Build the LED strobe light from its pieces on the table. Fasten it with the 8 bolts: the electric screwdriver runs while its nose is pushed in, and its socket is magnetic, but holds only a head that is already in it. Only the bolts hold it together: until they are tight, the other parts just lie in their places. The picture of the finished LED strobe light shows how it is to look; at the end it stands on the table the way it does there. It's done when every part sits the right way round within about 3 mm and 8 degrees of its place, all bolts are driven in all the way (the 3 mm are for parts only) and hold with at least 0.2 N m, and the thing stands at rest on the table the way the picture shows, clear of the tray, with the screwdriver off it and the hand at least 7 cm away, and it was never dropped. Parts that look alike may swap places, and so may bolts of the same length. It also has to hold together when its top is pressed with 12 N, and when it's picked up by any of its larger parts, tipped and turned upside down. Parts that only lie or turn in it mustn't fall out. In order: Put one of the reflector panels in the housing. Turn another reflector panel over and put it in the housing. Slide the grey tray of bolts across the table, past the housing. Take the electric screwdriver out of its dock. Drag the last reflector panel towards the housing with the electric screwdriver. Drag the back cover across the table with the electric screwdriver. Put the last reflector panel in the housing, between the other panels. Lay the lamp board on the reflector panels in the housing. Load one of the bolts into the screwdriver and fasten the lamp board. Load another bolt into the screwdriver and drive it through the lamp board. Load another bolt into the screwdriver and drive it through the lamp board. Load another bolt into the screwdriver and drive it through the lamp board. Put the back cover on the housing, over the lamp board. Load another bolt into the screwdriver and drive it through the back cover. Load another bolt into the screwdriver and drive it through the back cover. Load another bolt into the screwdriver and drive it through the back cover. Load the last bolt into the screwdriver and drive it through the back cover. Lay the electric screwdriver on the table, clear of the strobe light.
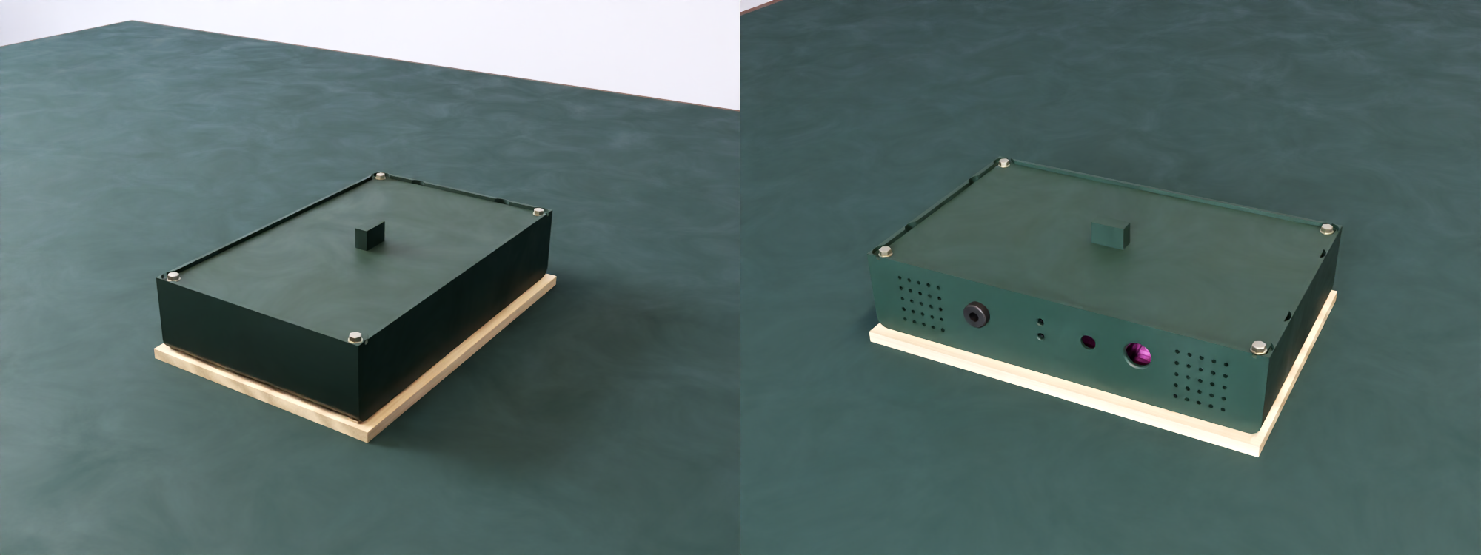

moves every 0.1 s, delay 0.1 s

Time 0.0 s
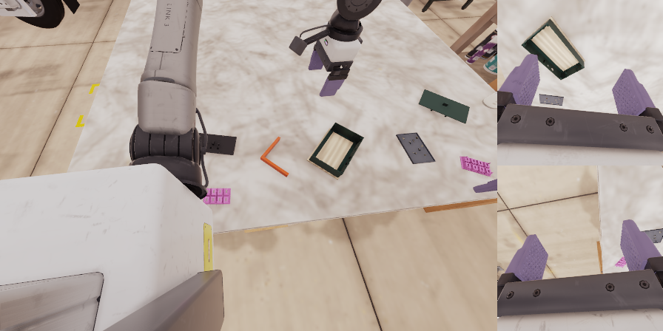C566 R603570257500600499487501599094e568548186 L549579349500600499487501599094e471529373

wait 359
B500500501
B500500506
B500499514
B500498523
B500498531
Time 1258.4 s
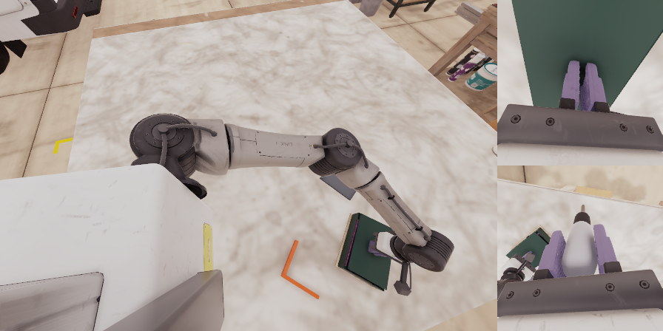C566 R580595168513598482418500442034e538545104 L607661245496600498412498548007e553593300

L500502500499500499500
L499502499500500499500
L499502499500500499500
L499502499
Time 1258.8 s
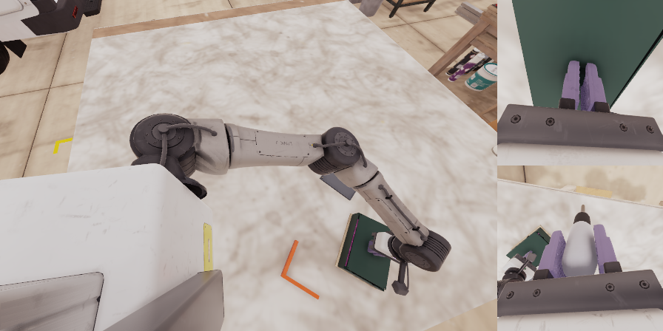C566 R580595168513598482418500442034e538545104 L607661245499600498412500548007e553594301

L499503500
hold
hold
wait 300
L499501500e501497500
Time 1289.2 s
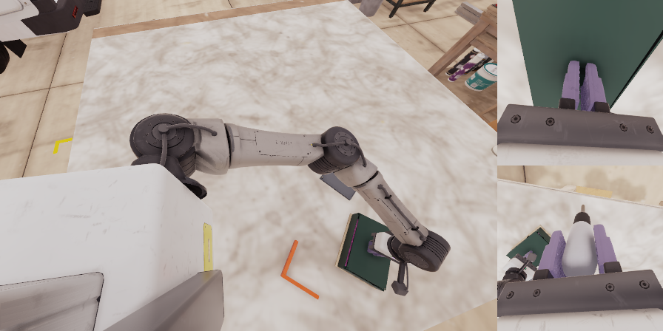C566 R580595168513598482418500442034e538545104 L607661244499600498412500548007e552594301

L500498500
L501495500500500499500
L502492500500500495500
L501494501501500494500
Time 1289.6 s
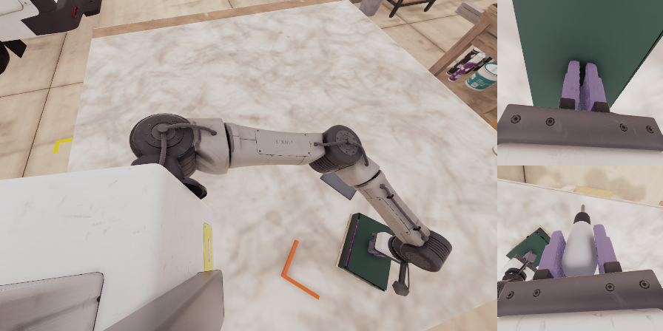C566 R580595168512598482418500442034e538544104 L607660244501600498412501548007e553592303

L500501501
L499504500500500499500
L498503498
L498501499
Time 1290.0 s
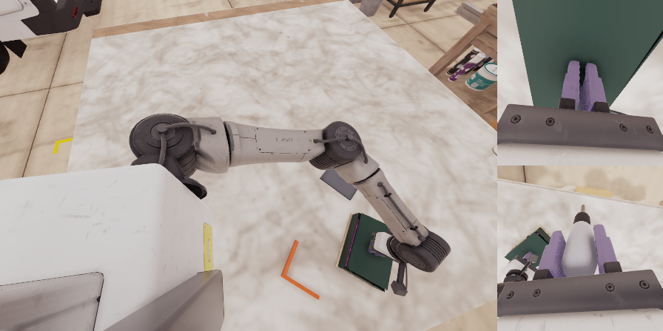C566 R580595168513598482418500442034e538544104 L607660245505600499412505548007e553592304

L498500499
L497500499
L497500499
hold
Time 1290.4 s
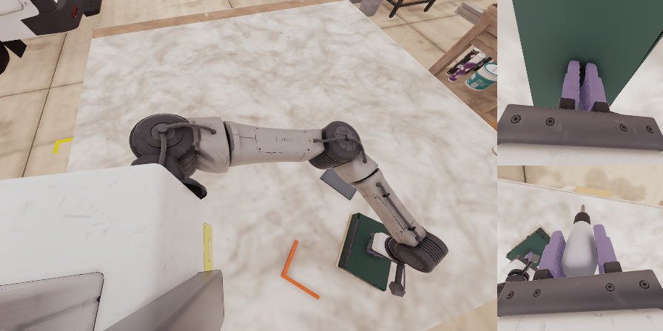C565 R580595168513598482418500442034e538544104 L606660244505600499412505548007e553592304

L498502498500499501500
L499503498500499502500
L499503499499500503500
L500503499499500503500
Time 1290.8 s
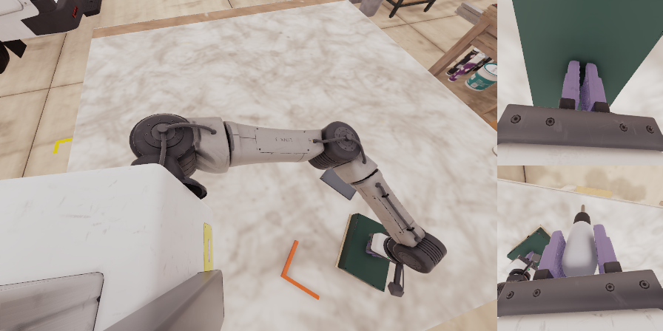C565 R580595168513598482418500442034e538544104 L605661244504600499412504547007e553592304

hold
L501502499500500502500
L501502499
hold
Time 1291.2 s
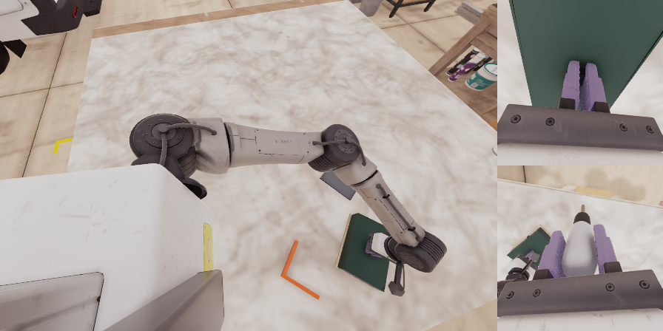C565 R580595168512598482418500442034e538544104 L605662244500600498412501548007e553593302

L500501500500500500500
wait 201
L501501500500500500517
hold
hold
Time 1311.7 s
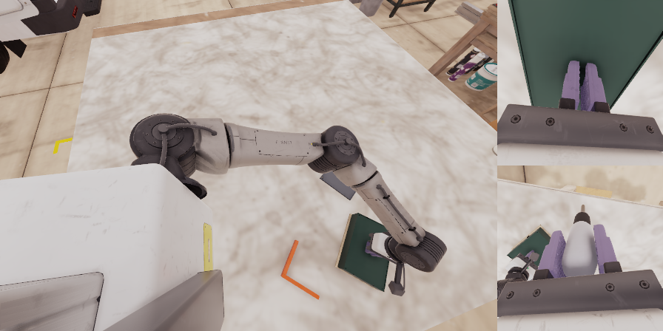C566 R580595168513598482418500442034e538544104 L606662244499600498412500548007e553594302

hold
hold
hold
hold
